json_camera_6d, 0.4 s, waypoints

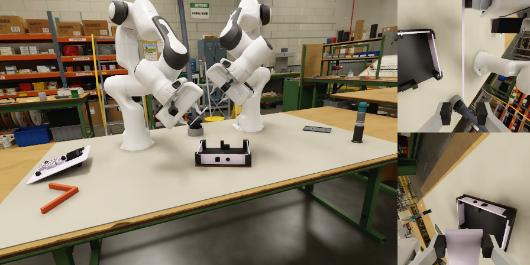R -21 -55 844, 73 69 5, -66 67 34, 42. L 77 -153 936, -65 67 35, -73 -68 -6, 30. Camera 1172, -5 -96 -29
{"right": {"position": [-0.021, -0.055, 0.844], "rotation": [-0.201, 0.283, -0.938, -0.657, 0.671, 0.343], "gripper": 0.042}, "left": {"position": [0.077, -0.153, 0.936], "rotation": [-0.202, 0.292, -0.935, -0.729, -0.682, -0.055], "gripper": 0.030}}

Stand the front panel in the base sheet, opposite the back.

{"right": {"position": [-0.010, -0.069, 0.838], "rotation": [-0.198, 0.284, -0.938, -0.659, 0.670, 0.342], "gripper": 0.032}, "left": {"position": [0.077, -0.153, 0.935], "rotation": [-0.203, 0.292, -0.935, -0.730, -0.681, -0.054], "gripper": 0.030}}
